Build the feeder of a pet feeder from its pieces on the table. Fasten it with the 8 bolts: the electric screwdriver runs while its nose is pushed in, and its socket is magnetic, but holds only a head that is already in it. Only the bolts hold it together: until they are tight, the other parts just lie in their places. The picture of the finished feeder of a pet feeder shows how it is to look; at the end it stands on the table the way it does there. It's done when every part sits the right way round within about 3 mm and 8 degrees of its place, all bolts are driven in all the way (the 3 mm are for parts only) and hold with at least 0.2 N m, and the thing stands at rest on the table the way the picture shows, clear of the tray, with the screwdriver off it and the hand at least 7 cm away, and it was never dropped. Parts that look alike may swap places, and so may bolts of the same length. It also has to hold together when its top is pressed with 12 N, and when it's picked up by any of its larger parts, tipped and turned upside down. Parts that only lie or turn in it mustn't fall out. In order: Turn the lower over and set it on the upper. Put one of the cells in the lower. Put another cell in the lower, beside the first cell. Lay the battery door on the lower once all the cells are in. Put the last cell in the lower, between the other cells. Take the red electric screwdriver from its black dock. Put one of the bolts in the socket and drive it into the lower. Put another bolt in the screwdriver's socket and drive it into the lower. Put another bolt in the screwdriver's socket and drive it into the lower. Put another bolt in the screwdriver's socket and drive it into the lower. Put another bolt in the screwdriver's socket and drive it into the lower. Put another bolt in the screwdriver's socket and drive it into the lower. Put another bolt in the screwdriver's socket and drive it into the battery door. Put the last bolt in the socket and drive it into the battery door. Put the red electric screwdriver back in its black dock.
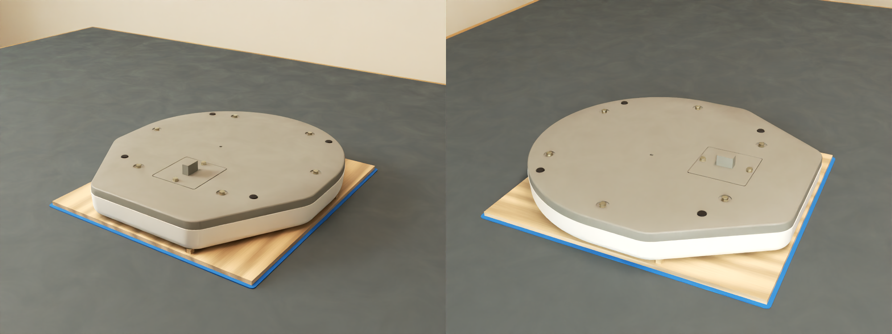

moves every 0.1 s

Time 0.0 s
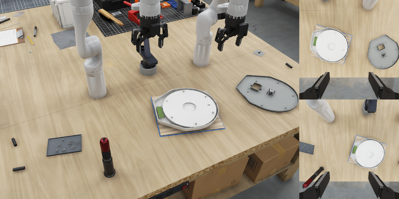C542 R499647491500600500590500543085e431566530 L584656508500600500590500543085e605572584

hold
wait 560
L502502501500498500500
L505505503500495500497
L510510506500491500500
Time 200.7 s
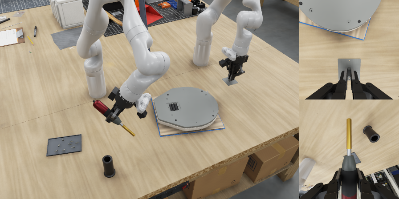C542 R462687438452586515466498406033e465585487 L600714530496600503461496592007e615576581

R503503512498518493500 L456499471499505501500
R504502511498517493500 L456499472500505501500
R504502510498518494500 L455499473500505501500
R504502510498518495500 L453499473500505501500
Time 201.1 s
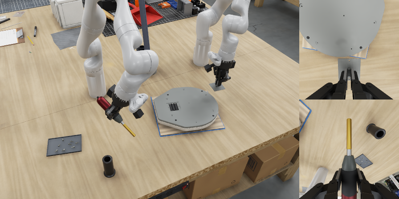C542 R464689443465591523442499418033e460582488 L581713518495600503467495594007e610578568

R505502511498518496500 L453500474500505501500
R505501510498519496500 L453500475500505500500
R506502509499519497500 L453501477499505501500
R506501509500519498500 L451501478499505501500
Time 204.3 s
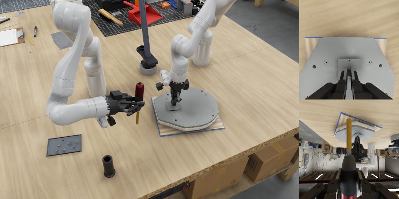C542 R489685457584527548449503586033e437598460 L528724497494600504484495599007e582597532

R506497500508510492500
R503497499505507494500
R501498499503504497500
hold
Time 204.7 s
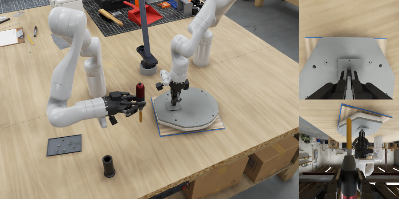C542 R490685456589518542458500591033e434601457 L528724497494600504484495599007e582597532

hold
hold
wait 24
L500501500500501500500
L501502500
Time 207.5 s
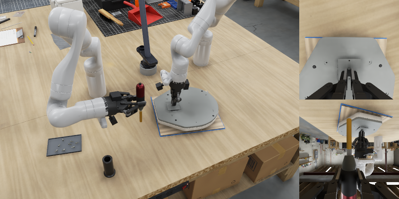C542 R490685456589518542457500590033e434601457 L528724497494600504485495599007e582597532

L502502499
L503501499
L503501498
L502501499500500499500
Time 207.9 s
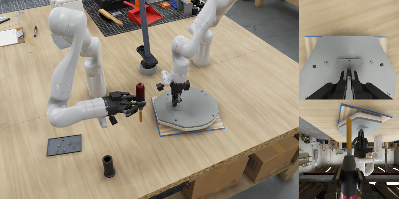C542 R490685456589518542457500590033e434601457 L529725496494600504485495599007e583598531

L501502500499500498500
L501502500498500497500
L501502500497500496500
hold
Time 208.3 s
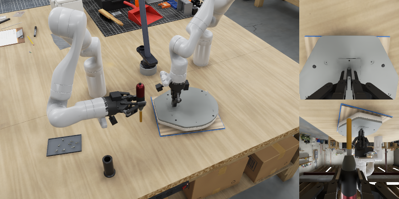C542 R490684456589518542457500590033e434601457 L528726496497600502485498599007e579597532

L500501500499500498500
hold
hold
L500500500
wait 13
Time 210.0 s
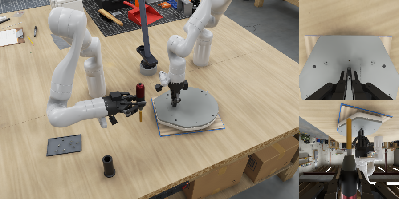C542 R490685456589518542457500590033e434601457 L528726496499600501485499599007e578596532

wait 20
L500500500500501500517
hold
L500500500500500500500
hold
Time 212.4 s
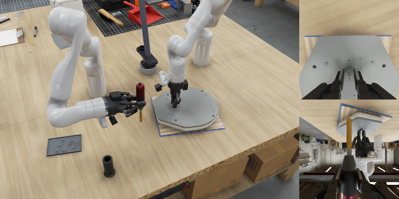C542 R490685456589518542457500590033e434601457 L528726496499600501485499599024e578596532

hold
hold
L500498500
L500493500
L500485499500498500504
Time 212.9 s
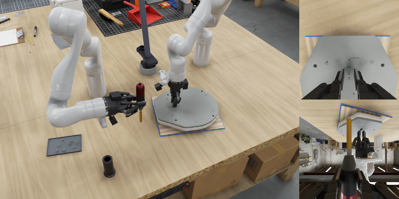C542 R490685456589518542457500590033e434601457 L528724496499600501485499599024e578596533

L501477497500494500500
L501473496500489500500
L501475496500485500500
L500479496500482500500
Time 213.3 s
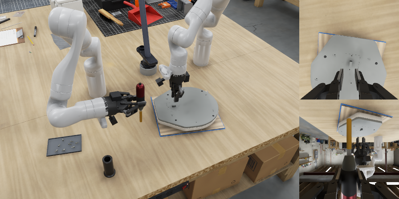C542 R490685456589518542457500590033e434601457 L529714495499600500468499595028e579591538

L501482496500481500500
L500483496501481500503
L501483495501481499500
L501482495500482499500
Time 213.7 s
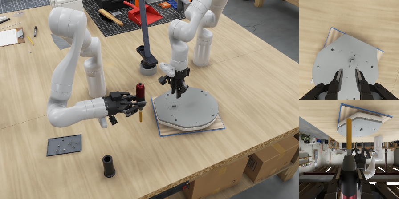C542 R490685456589518542457500590033e434601457 L529706493499600501443499582031e577588542

L501482495500482500500
L501482494500481500504
L501483495500481500500
L501483495500481500500
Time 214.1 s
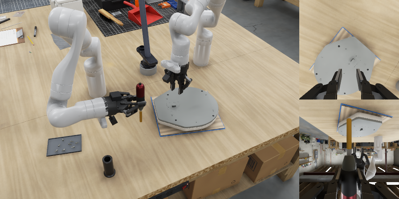C542 R490685456589518542457500590033e434601457 L529699491499600500423499563035e575585545

L502482494500481500500
L501482494500481500504
L501481495500482499500
L502482495501482499500
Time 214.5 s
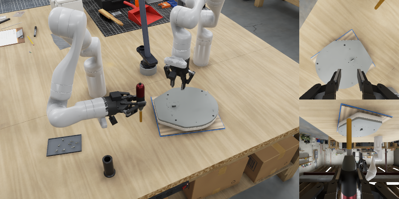C542 R490685456589518542457500590033e434601457 L530691489499600500408500540039e573583548

L501482495501481500500
L501483495500481500504
L501483495500481500500
L502483495500481500500
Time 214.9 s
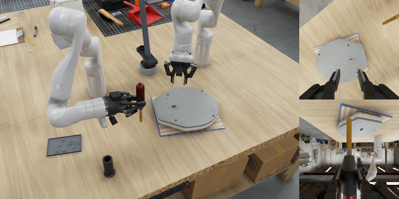C542 R490685456589518542457500590033e434601457 L530684486499600500401499512043e571582550

L501482493500481500500
L500481493500482500504
L502483494501482499500
R501499502 L501483495500481499500
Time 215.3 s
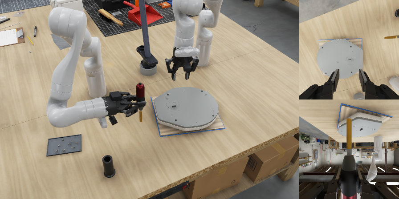C542 R490685456589518542457500590033e434601457 L531676484500600500401500485047e569582551

R503499507 L500482495500481500500
R506499514 L502482495500481500503
R510499526 L502483495500481500500
R516499535e512490511 L500483495500482500503
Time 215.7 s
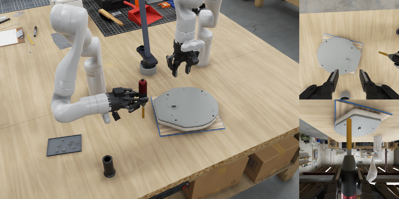C542 R493684464589517542458500591033e435599459 L531668482500600499409499458053e567582552

R524499541 L502482494500482500500
R530499539 L502483495501481500500
R537499533 L500483496501481500500
R543499522 L500482495500481499503
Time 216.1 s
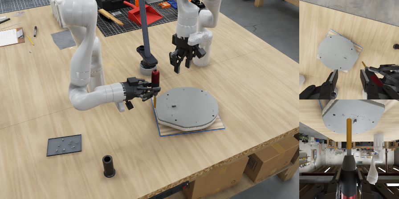C542 R507684479589517542457499590033e443595464 L532660479500600499424499434056e565582551

R548500510 L502482494500481499500
R550500500 L502483494501482500500
R548500492 L502484494501483500500
R540498489 L501486495500485500503
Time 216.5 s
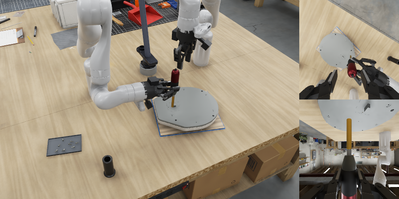C542 R527685479589518543457499590033e454595467 L532653477500600500444500417059e563584549

R528498491 L500491497500490500500
R516499494 L500494498500494500500
R506500496500501499500
hold
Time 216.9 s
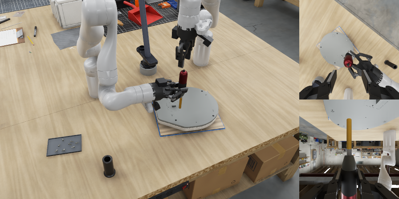C542 R533684477589517542457500590033e458596468 L532651476500600500451500413059e562585548

hold
R500499500
L500500500
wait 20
L500501500
L501506500
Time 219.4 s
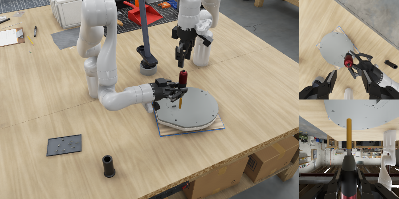C542 R533684477589517542458500591033e458596467 L532651476500600500451500413059e562585548

L501513500
L501522501
L500528501
L500531501
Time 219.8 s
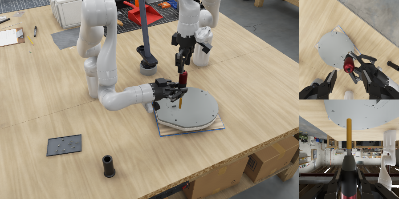C542 R533684477589517542458500591033e458596467 L532660476500600500451500413059e562584549

L500530500
L501529500
L502526500
L502519499
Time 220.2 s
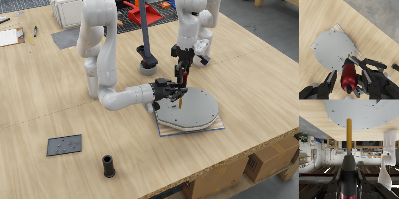C542 R533684477589517542458500591033e458596467 L533672476500600500451500413059e563584549

L501510499
L500504500
hold
hold
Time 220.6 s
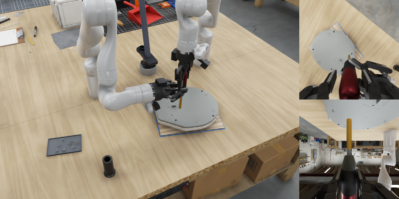C542 R533684477589517542458500591033e458596467 L533675476500600500451500413059e563585549

L499499500500499500461
hold
L500500500500500500500
hold
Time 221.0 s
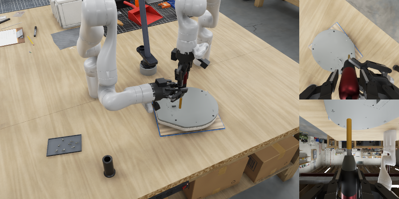C542 R533684477589517542458500591033e458596467 L533675476500600500451500413040e563585549

hold
R500500500
hold
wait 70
R500500500500500500529
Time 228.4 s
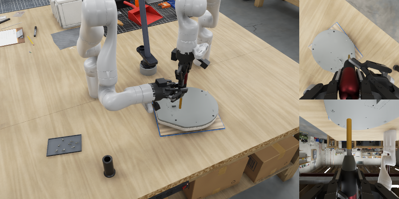C542 R533685477589517542458500591033e458596467 L533675476500600500451500413034e563585549

hold
hold
hold
hold
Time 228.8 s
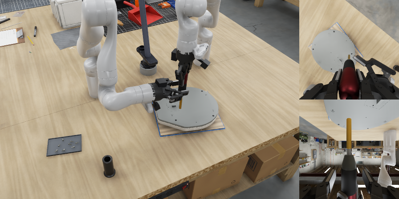C542 R533685477589517542458500591062e458596467 L533675476500600500451500413034e563585549

hold
hold
R496499498
R490498495
R478496490499500500500
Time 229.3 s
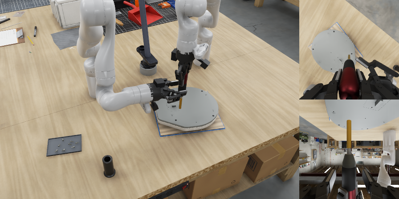C542 R530684475589517542458500591062e456596467 L533675476500600500451500413034e563585549

R468495486499500501495
R458497482497499502500e480495498
R453501483495497503486
R449507484492496506500
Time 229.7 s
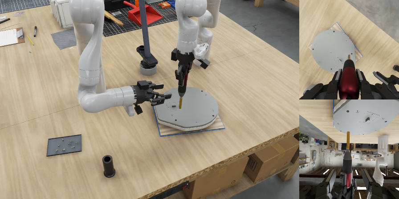C542 R512684469588523542456503590062e448594467 L533675476500600500451500413034e563585549

R449512486490495508476
R449516488488494509500
R449519489487493510487
R448520490486493510500
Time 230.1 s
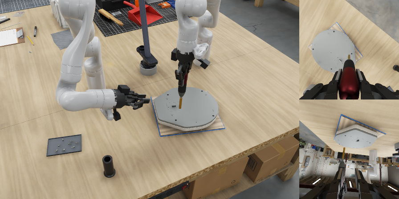C542 R491690464580541543448512585029e441591469 L533675476500600500451500413034e563585549

R448520491487492510491
R448520491487491511500
R448520490487491511493
R448520489487491511500e496497503
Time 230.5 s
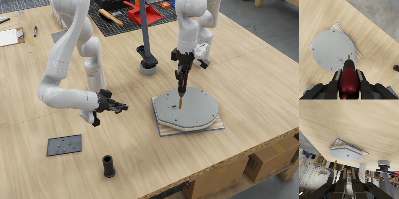C542 R469699460568560542437519575011e436588470 L533675476500600500451500413034e563585549

R447521489488490511500
R447521490488490511500
R446521491488490511500
R447520491489489512500
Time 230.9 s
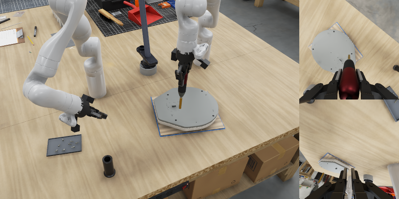C542 R447707457552576539424520562010e433588471 L533675476500600500451500413034e563585549

R450520490489489512500
R450519489490489512500
R448517489490489512500
R448517489490488512500
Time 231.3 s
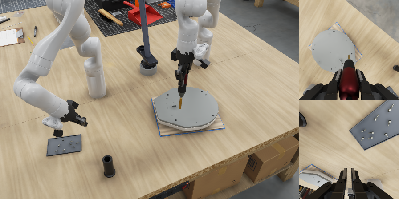C542 R425715453533588534413515547010e431588471 L533675476500600500451500413034e563585549

R448518488491488512500
R450519489492488512500
R452521490492489512500e502505494
R462525493494491510500
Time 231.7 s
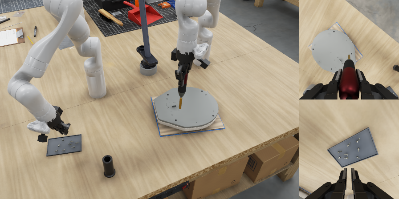C542 R405723448514595527405505531010e429590469 L533675476500600500451500413034e563584549

R474531495496494507500
R486529497497496504500
R494522499
R499512499
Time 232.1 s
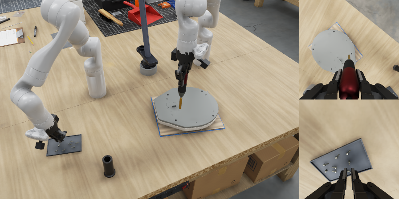C542 R399734447508596525404501526010e428595463 L533675476500600500451500413034e563584549

hold
hold
hold
R500500500
hold
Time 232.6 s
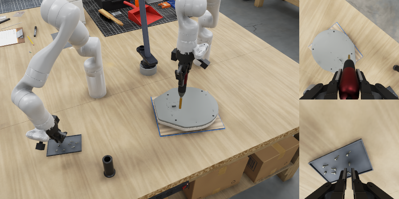C542 R399735447508597525404501526010e428595462 L533675476500600500451500413034e563585549

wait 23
R500501500
R500505500501499501500
R500509500501498502500
R500509500
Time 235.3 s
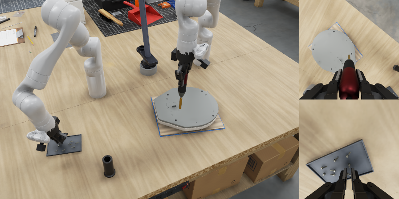C542 R399737447506596526403500525010e429597461 L533675476500600500451500413034e563585549

R499506500500499501500
R500503500
hold
hold
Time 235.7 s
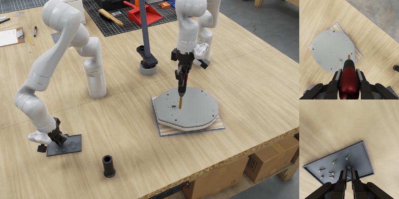C542 R399738447505597526403499524010e429598460 L533675476500600500451500413034e563585549

R500502500500500500490
hold
hold
hold
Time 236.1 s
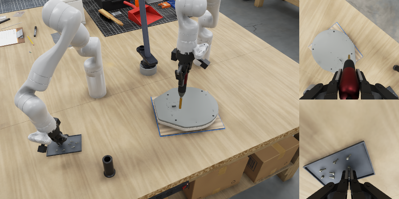C542 R399738447505597525403499524002e429598460 L533675476500600500451500413034e563585549

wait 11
R499501501
R499495501
R500488502501499500500
R505478501500497498500
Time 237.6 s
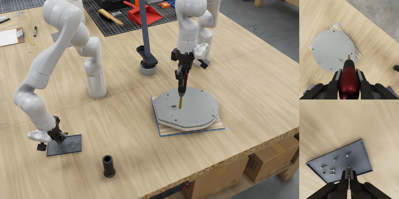C542 R399735448505596526403499523002e429596461 L533675476500600500451500413034e563585549

R510473502500494496500
R517476504500490494500
R523484507500486492500
R526491508500484491500
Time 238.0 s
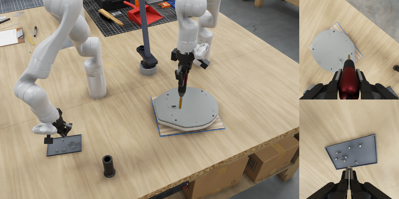C542 R407726450510596526401509507002e429590469 L533675476500600500451500413034e563585549

R526494507499484490500
R527497507499484490500
R527497506499484490500
R527497506499484490500
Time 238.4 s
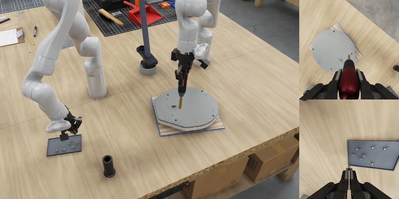C542 R419724452517594528404522483002e428587472 L533675476500600500451500413034e563585549

R527497507498484489500
R527497507497485489500
R527497506497485490500
R526497506497485490500
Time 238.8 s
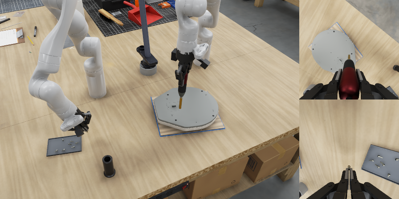C542 R430723455524593529415534461002e426585475 L533675476500600500451500413034e563585549

R527497508497484489500
R527497507496485489500e498498503
R527497506496485490500
R527496506495485490500
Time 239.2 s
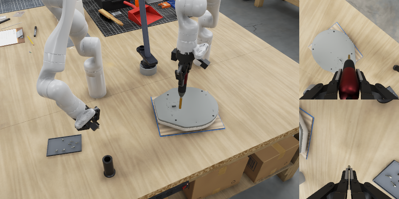C542 R442722458531590530432543441002e425584476 L533675476500600500451500413034e563585549

R526496506495485489500
R525496506495486489500
R525497508495486490500
R526497508494486490500
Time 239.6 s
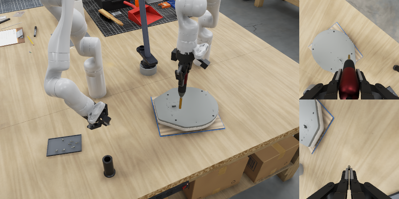C542 R453720461538587530453546425002e423583477 L533675476500600500451500413034e563585549

R526497507494486489500
R526497506494486489500
R527497506494486489500
R527497506493486490500
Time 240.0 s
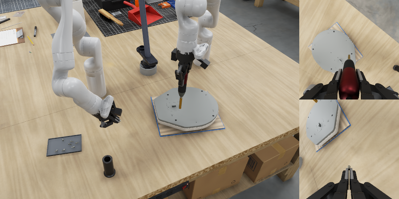C542 R464719463544584531478544413002e421584477 L533675476500600500451500413034e563585549

R527497507493486489500
R527497508492486489500
R526497507492487489500
R526496507492487489500
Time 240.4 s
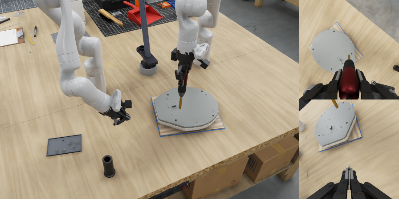C542 R475718466551580531502535406002e419585476 L533675476500600500451500413034e563585549

R526495506492487489500
R526495506492488489500
R526495506491488490500
R525496506491488490500
